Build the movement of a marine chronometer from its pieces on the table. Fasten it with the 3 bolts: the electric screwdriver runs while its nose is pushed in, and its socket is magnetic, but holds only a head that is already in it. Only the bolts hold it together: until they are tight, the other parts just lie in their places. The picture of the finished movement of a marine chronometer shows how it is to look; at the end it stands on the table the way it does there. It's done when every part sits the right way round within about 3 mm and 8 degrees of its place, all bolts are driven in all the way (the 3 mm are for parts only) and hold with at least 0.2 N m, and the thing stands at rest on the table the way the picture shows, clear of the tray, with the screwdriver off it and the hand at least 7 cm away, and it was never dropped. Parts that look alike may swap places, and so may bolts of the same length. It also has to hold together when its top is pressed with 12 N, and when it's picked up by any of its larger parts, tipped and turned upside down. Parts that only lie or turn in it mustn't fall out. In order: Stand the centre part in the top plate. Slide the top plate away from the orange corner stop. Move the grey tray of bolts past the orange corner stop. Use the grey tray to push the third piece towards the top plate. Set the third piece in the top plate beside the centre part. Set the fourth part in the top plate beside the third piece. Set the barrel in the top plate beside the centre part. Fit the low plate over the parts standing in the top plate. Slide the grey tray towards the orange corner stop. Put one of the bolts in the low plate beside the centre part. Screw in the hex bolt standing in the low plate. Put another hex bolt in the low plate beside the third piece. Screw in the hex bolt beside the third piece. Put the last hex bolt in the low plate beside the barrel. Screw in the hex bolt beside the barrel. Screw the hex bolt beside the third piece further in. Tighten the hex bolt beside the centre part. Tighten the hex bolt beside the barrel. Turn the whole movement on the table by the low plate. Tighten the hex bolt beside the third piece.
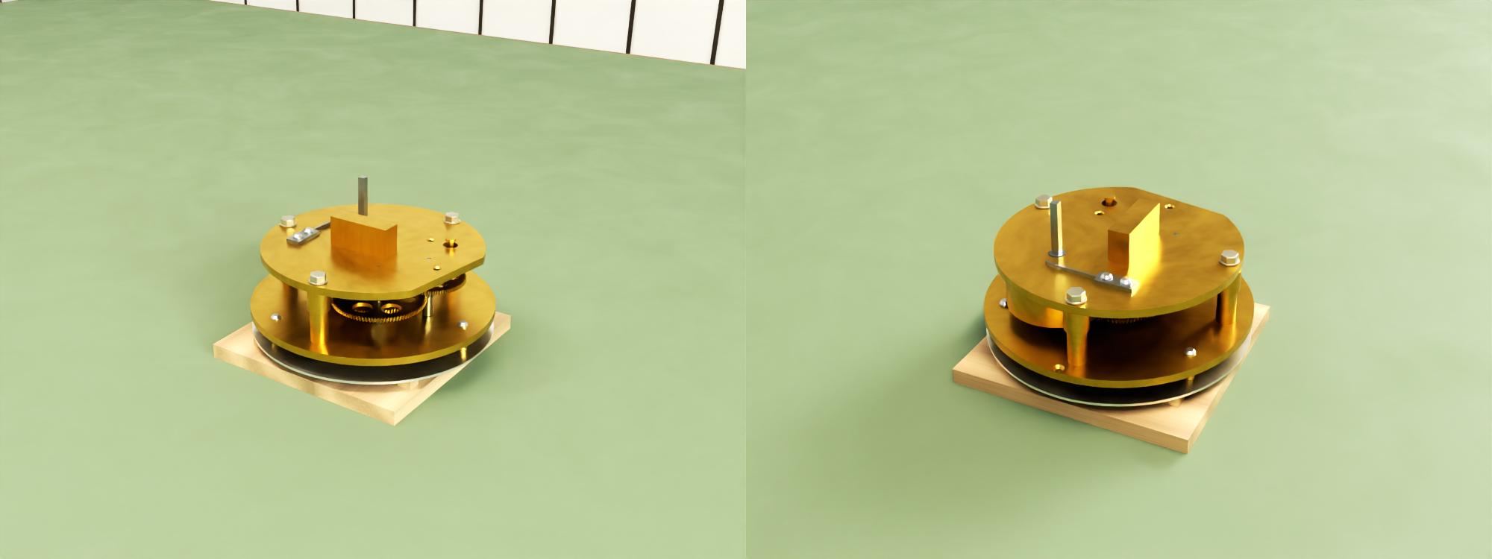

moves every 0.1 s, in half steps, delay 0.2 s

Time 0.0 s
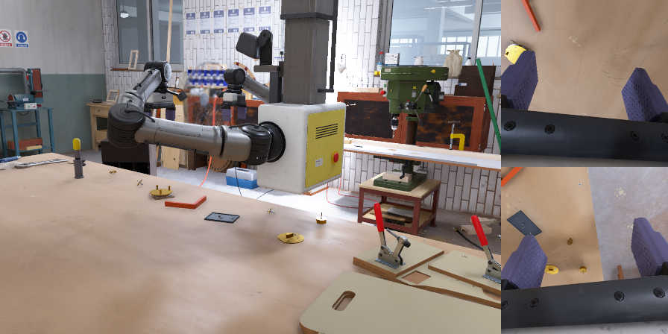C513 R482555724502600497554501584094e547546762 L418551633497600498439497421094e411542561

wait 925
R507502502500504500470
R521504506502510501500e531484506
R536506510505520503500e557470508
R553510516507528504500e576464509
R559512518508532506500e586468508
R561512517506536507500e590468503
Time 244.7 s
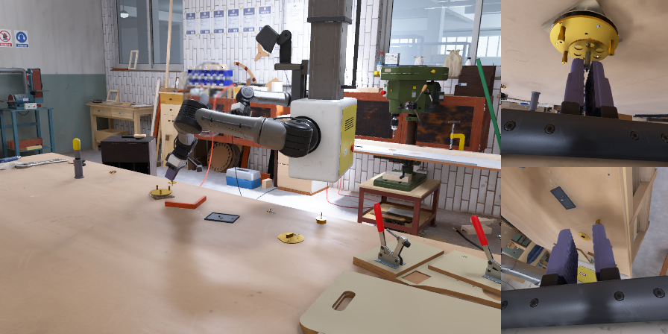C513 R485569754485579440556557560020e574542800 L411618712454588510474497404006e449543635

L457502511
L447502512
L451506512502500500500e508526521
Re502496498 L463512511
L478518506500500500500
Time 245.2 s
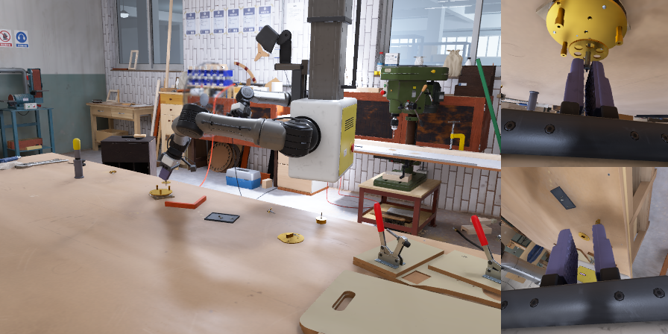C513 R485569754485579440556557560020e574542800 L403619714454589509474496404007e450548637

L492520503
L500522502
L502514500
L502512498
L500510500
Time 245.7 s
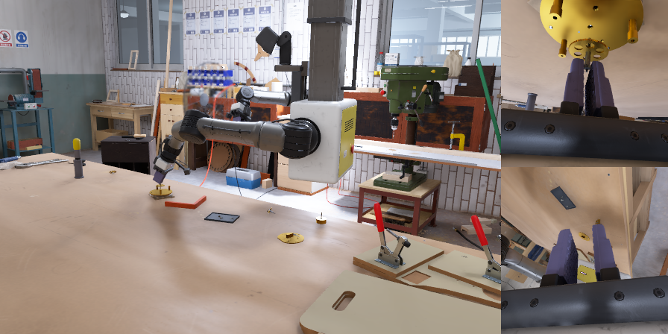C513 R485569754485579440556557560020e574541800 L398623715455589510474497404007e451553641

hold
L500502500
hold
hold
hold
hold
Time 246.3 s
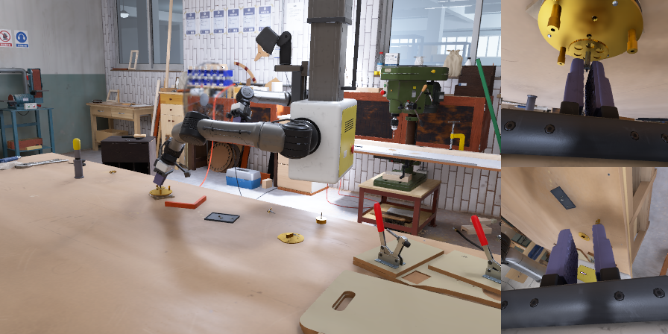C513 R485569754485579440556557560020e574541800 L398625715455589510474497404007e451554641

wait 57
L500502502
hold
L500504502
L500504500
L500504500
L500504500
hold
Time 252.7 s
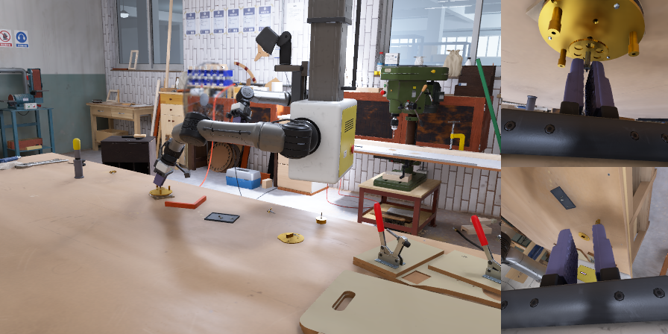C513 R485569754485579440556557560020e574541800 L398626715455589510474497404007e451555642

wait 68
L500502500
L500504500
L500508500
L500508500
L500508500
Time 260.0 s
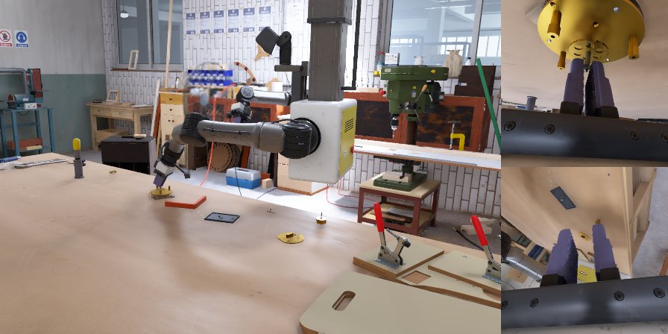C513 R485569754485579440556557560020e574541800 L398627715455589510474497404007e451556642

L498506500
hold
L500504500
L500506500
L500506500500500500509
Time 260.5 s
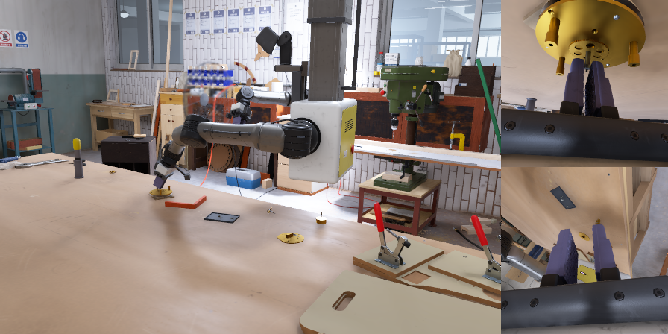C513 R485569754485579440556557560020e574541800 L398629715455589510474497404007e451557642

hold
hold
hold
hold
hold
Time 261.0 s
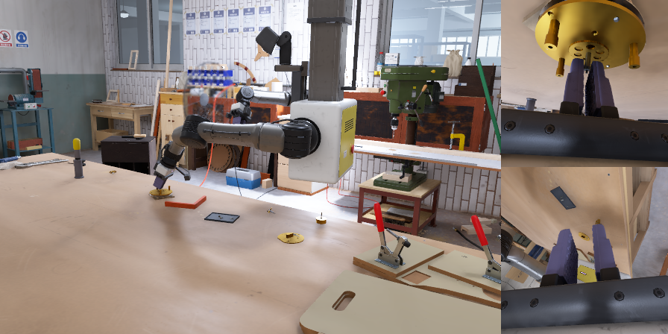C513 R485569754485579440556557560020e574541800 L398629715455589510474497404007e451557642

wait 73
L500500500500500500514
L500500500500500500511
hold
hold
hold
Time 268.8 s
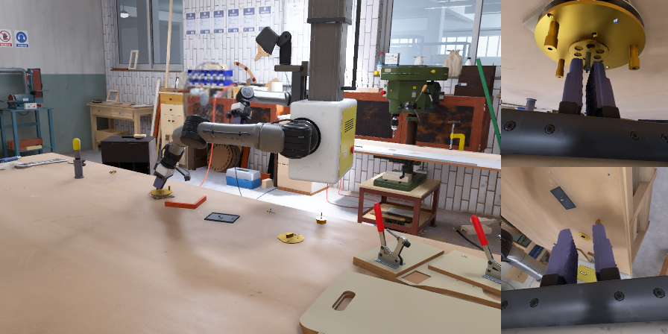C513 R485569754485579440556557560020e574541800 L398629715455589510474497404009e452558642

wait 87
L500486502
L500470502
L500460498500502500500
L497458492498504498540
L497466482496512496540
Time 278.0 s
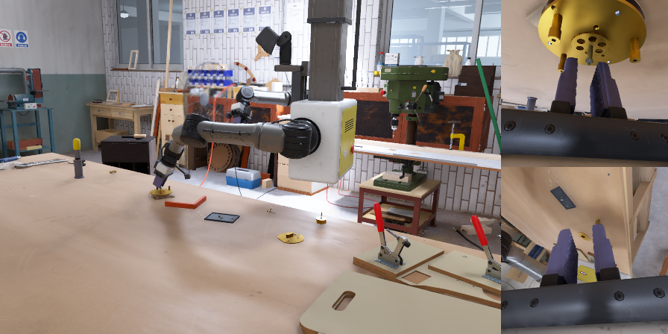C513 R485569754485579440556557560020e574541800 L398626716455589510474497404018e451556642

L496474474494522494540
L495486464491530493540e485482461
L493490460489534493540
L493494458490536495540
L493496458491536493540
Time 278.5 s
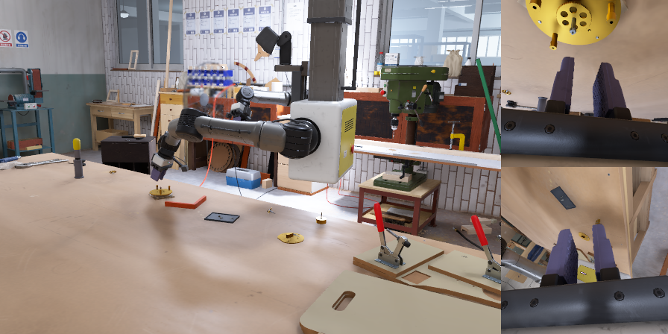C513 R485568754485579440556557560020e574541800 L397619711460591512459494409029e448550634

L493494458491536493539
L493494458493536492500
L495494460494536494500
L495494460496536494500
L495494460496536494500e493498462
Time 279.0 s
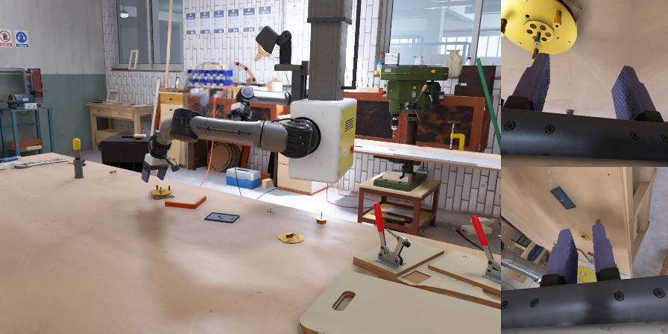C513 R485569754485579440556557560020e574541800 L395617701470594516431490428074e445550622

L493494460496536494500
L493492460498536496500
L493494460498536496500
L493496458498538496500
L493494458500538494500
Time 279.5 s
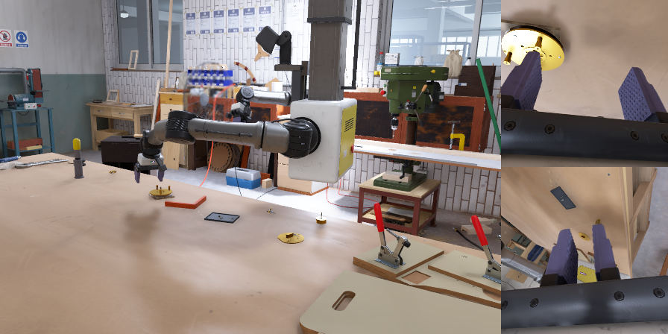C513 R485569754485579440556557560020e574541800 L393615691481596521411492455086e443550612

L495494458502536496500
L495492462502534496500
L495494468500528496500e500500478
Re500502500 L494498476502522498500
L495500486502514500500e499500490
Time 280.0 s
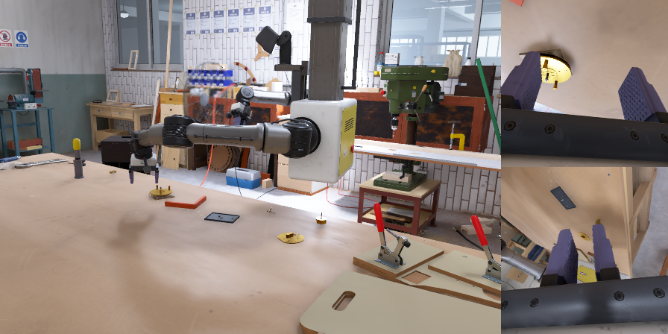C513 R485569754485579440556557560020e574541800 L392614681492596526401495487086e442553602

Re500508500
Le500492502
hold
L500494502
hold
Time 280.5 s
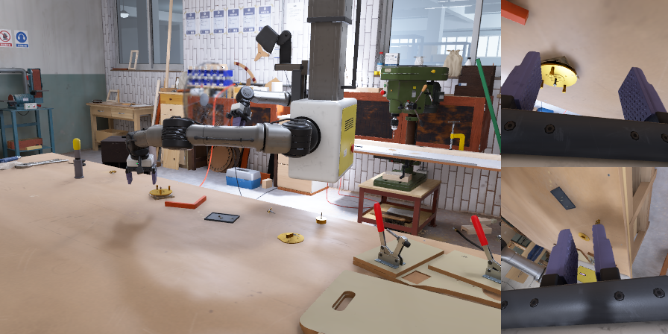C513 R485569754485579440556557560020e574541800 L391614678496596527400496498086e442554600

hold
hold
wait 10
B500500495
B500500481
B500500462
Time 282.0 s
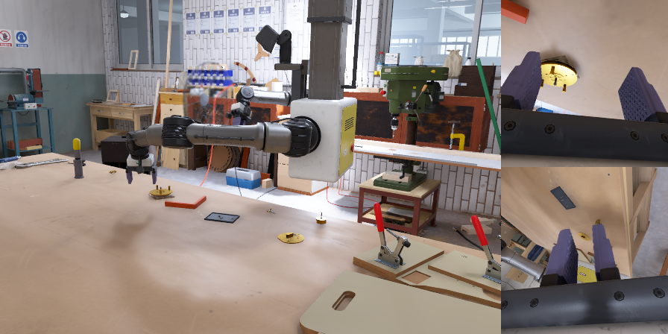C513 R485569754485579440556557560020e574540800 L392613678496596527400496498086e442553600

B500500448
B500500444
B500500449
B500500462
B500500482
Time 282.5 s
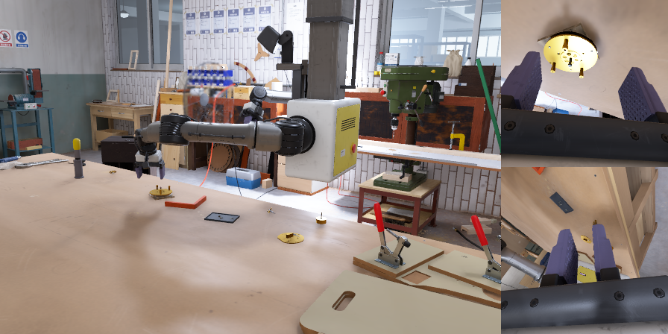C513 R500568765477579443564557552020e595540798 L397613702500596527401496512086e436553618

hold
hold
hold
hold
hold
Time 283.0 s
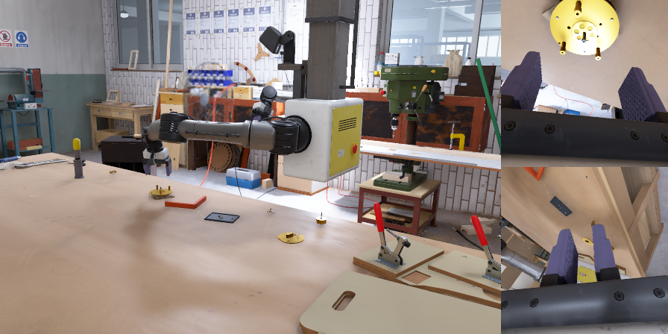C513 R508569769473579444567557548020e605540796 L401613714501596527402496518086e434553627

hold
hold
hold
hold
hold
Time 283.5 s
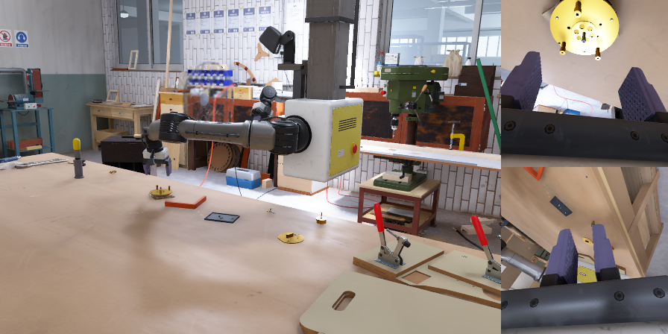C513 R508569769473579444567557548020e605540796 L401613714501596527402496518086e434553627

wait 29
L500504500
L500516500
L501528502
L501540502
L501542502
L501538502
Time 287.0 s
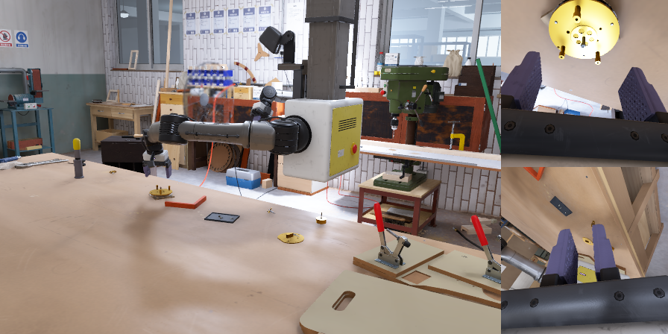C513 R508569769473579444567557548020e605540796 L401616714502596527402496518086e434555627

L501524502
hold
L499502498
hold
hold
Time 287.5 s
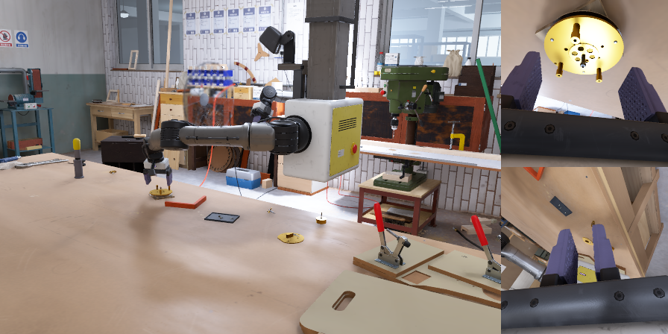C513 R508569769473579444567557548020e605540796 L401624714502596527402496518086e435559629

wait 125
L503502510
L507506525
L510512541
L510514549e515510552
L507516540
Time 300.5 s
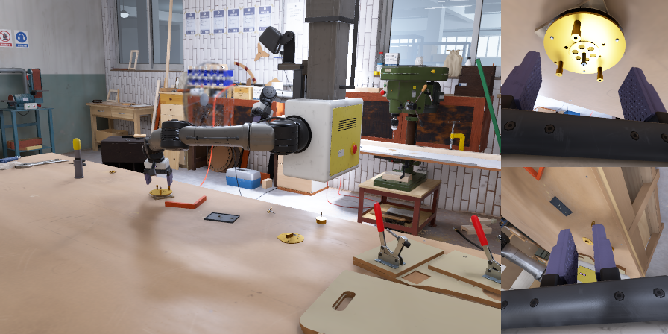C513 R508569769473579444567557548020e604540796 L402624715501596527402496518086e435560631

L503514526
L501516512
L501516504
L500516500
L498516501
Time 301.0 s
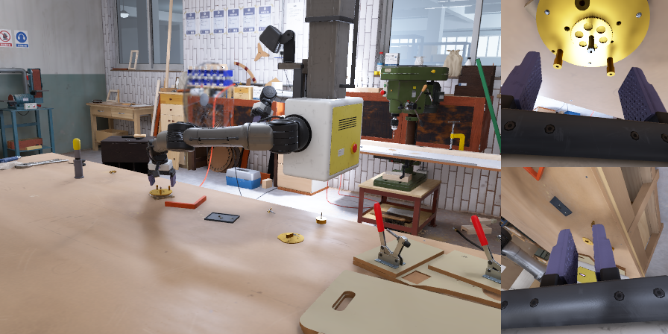C513 R508569769473579444567557548020e605540796 L403629725502596527402496518086e438563640

L498512501
L500506500
hold
L500500500499502498460
L500500500499502498460
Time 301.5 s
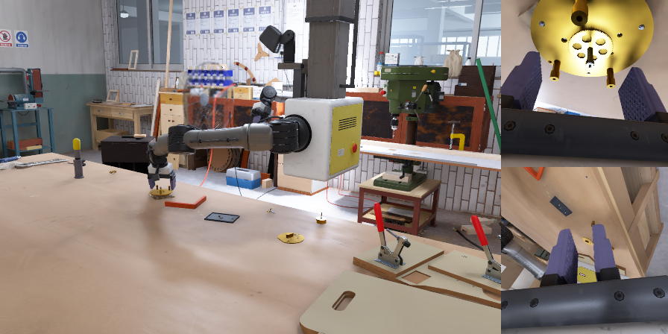C513 R508569769473579444567557548020e605540796 L403632725502596527402496518086e439565641

L502500499500500500460
hold
L500500500
hold
L501500502500500500460
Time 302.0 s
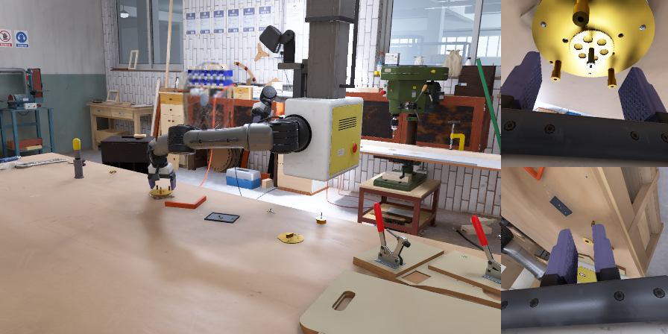C513 R508569769473579444567557548020e605540796 L404632725502596527402497519086e439565641

L500500500500500500460
L500500500500500500460
L500500500500500500490
L500500500500500500490
L500500500500500500490
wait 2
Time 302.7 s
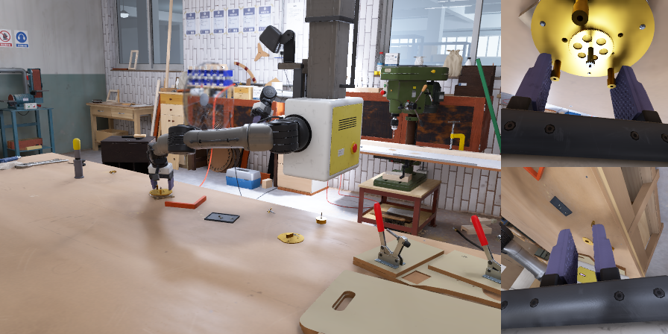C513 R508569769473579444567557548020e605540796 L403632725502596527402497519066e439565641

hold
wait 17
L496500495500498500500
L492500486500496500500
L485498477500494500500
L481498470500492500500
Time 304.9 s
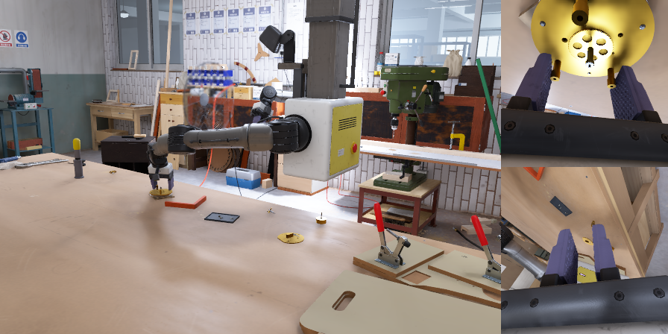C513 R508569769473579444567557548020e605540796 L403632725502596527402497519066e439565641

L477498463500490500500
L474498460498488501500e489488470
L472498460498488501500
L470498461500486500500
L469498459500486500500
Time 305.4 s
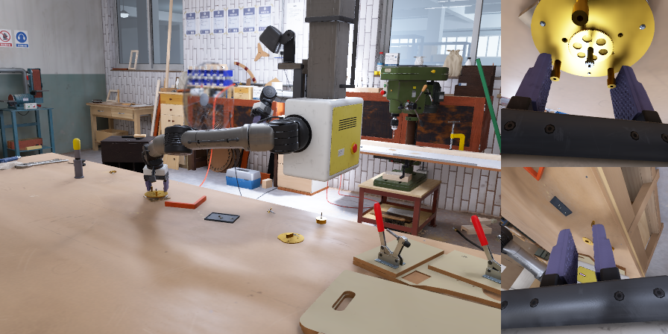C513 R508569769473579444567557548020e605540796 L398632717500596527401497510066e436564634

L471500457500488500500
L473500458500488500500
L475500457500486500500
L477500457500486500500e495490468
L478500454500488500500
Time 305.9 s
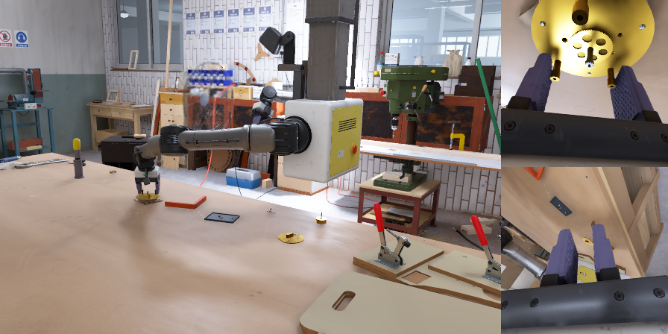C513 R508568769473579444567557548020e605541796 L390632706496596527400497498066e434564626

L480500454500488500500
L484500453500486500500
L485500450500486500500
L488498451500488500500
L490498453500488500500
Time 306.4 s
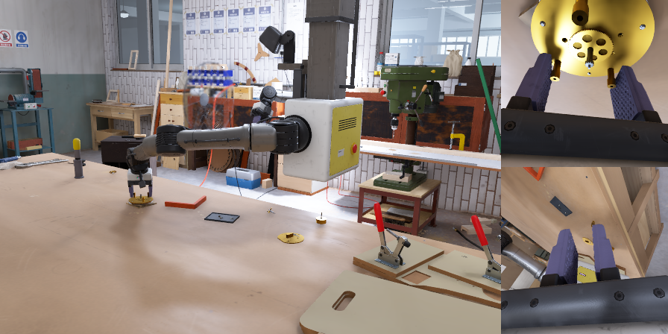C513 R508569769473579444567557548020e605540796 L385632694493596526401497486066e433562617

L494498452500486500500e499486461
Re500502500 L494498452500486500500
L492500450500488500500e501488460
L495502447498488499500
L496500445498486501500
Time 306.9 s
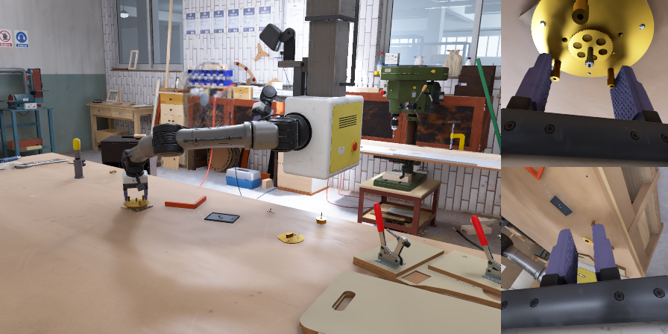C513 R508568769473579444567557548020e605539796 L383632682490596525403497475066e433560605

L497502449500486500500
L497500449500488500500
L499500448500488500500
L498500451500488500500
L497500455500488500500
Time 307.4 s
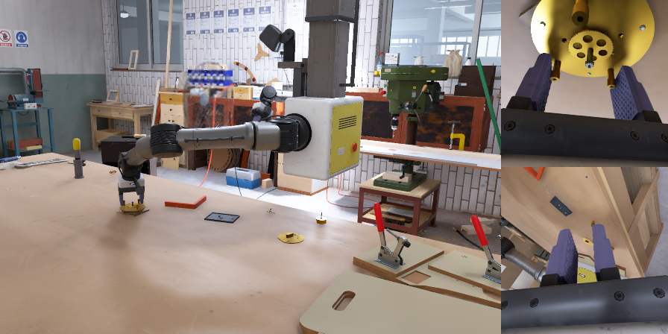C513 R508569769473579444567557548020e605540796 L381632667487596524407497462066e434558594

L494502460500490500500
L496502466500492500500
L497502470500492500520
L500502479
hold
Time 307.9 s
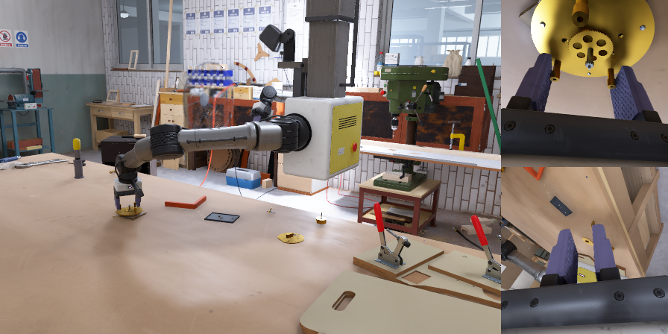C513 R508568769473579444567557548020e605540796 L380632656484596522412497453066e436558585

hold
hold
hold
hold
L500490500
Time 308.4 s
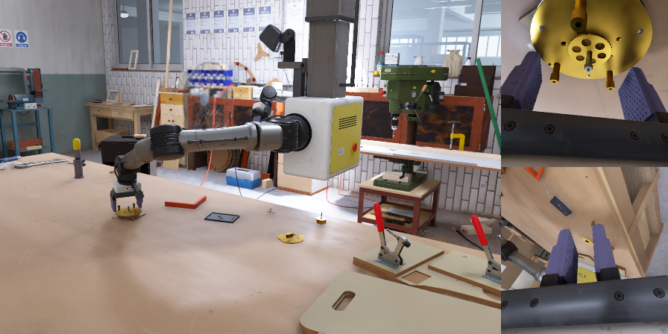C513 R508569769473579444567557548020e605540796 L380632653484596522413497451086e436558583

L500480500
L501472496
L505472488
L514476477e509482472
Re499506498 L521484465
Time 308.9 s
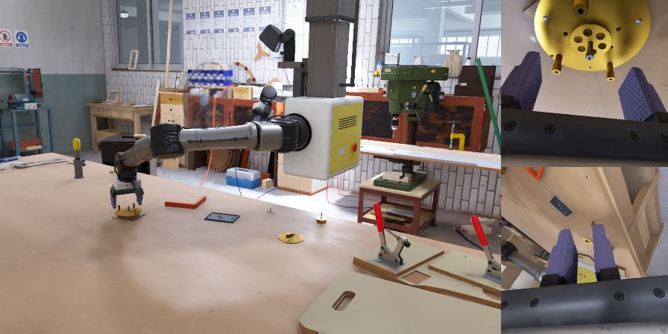C513 R508569769473579444567557548020e605540796 L380629653484596522413497451086e437556582

L522490460e517490458
Re499510498 L520492463
L513488480e510488476
Re499508498
Le501492502
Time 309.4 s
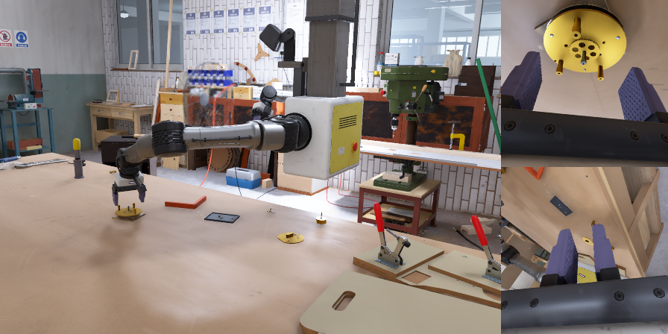C513 R508568769473579444567557548020e605540796 L384624645484596522413497451086e440554572

hold
hold
hold
hold
hold
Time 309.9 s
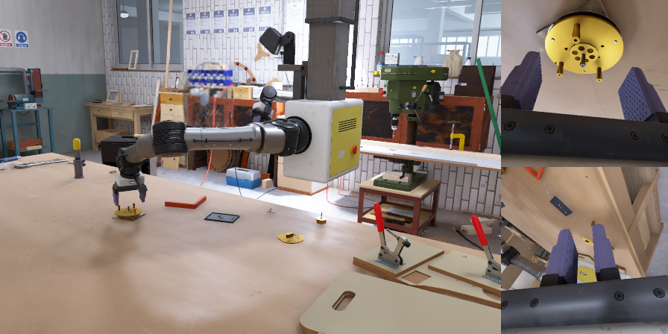C513 R508568769473579444567557548020e605541796 L386624644484596522413497451086e441553571

hold
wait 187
E489511
E464533
E438557
E425569
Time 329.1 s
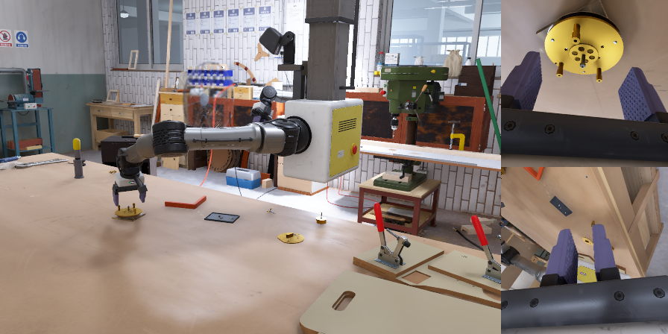C513 R508569769473579444567557548020e605541796 L385624644484596522413497451086e441553571

E435560
hold
hold
hold
hold
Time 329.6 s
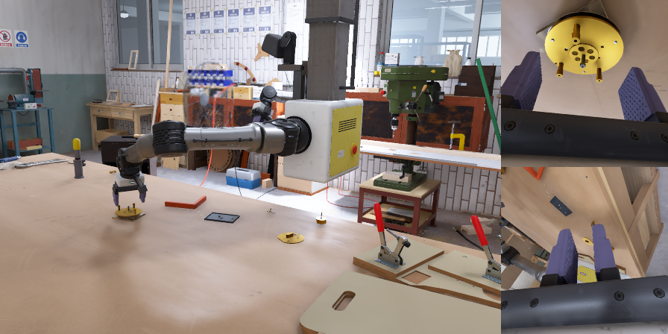C513 R508569769473579444567557548020e605541796 L385624644484596522413497451086e441553571

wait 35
R500500500500500500540
R500504500504496502540 L510490503499496498500
R502510499506488505540 L523474508496490495500
R502518499511480509540 L539456516496482491500
R502524499515476511540 L551440522495476489500
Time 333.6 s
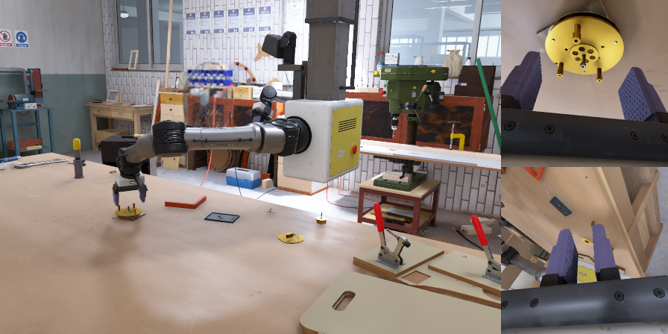C513 R508569769473579445566556549020e604541796 L386623644484596522413497450086e441553571

R502528499517472513540 L558430529493472487500
R502528499517470513540 L561426533492472486500
R500528500518470512540e496502501 L562426534492470486500e497460517
R500530500518470512500 L563426533491470487500
R503530500517470513500 L565426532491470487500
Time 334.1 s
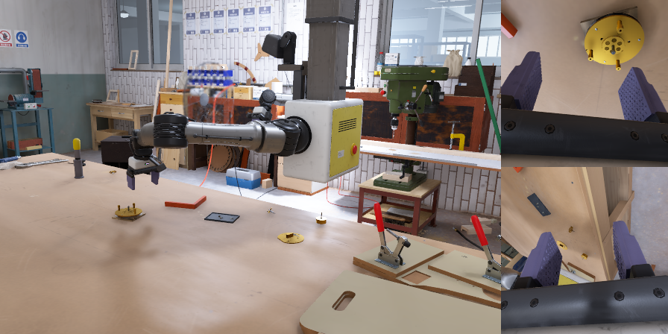C513 R509575768477583450547554569062e604543796 L399608650490599514426502433086e441547571

R503532500515470511500 L569428531491470487500
R503530500517468510500 L572426534489468488500
R502528499517468510500 L569424537489468488500
R503526500517468510500 L564426537489470488500e499450540
R503528500516468508500 L563430533490472490500
